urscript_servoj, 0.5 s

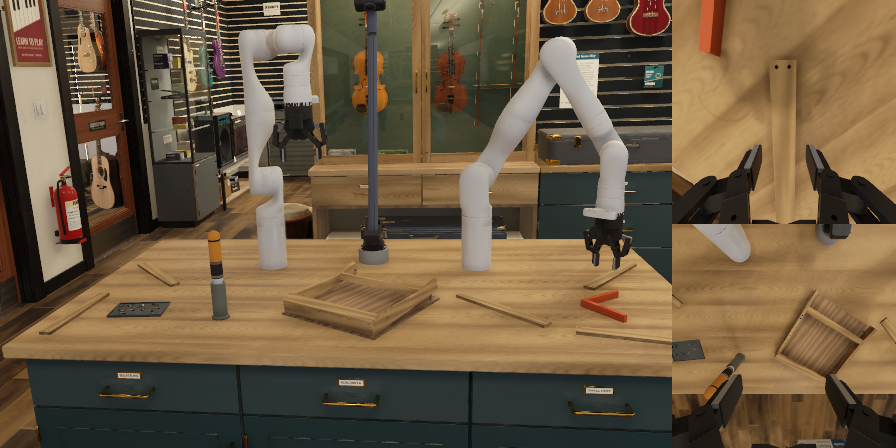R joints 19 2 -12 88 0 90 149, 340 -161 400, 0 0 -100, 0 100 0, 85. L joints -67 32 6 118 -7 30 118, 184 687 62, 0 0 -100, -64 -77 0, 49. Camera 2002 176 633, -96 -14 -24, -14 99 -4
servoj([0.3323, 0.0369, -0.2162, 1.5274, 0.0075, 1.5773, 2.5935]) # right
rq_move(0) # right
servoj([-1.1645, 0.5560, 0.1095, 2.0679, -0.1247, 0.5274, 2.0603]) # left
rq_move(110) # left

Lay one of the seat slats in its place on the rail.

servoj([0.3329, 0.0376, -0.2166, 1.5265, 0.0083, 1.5781, 2.5928]) # right
servoj([-1.1694, 0.5600, 0.1116, 2.0724, -0.1282, 0.5120, 2.0575]) # left
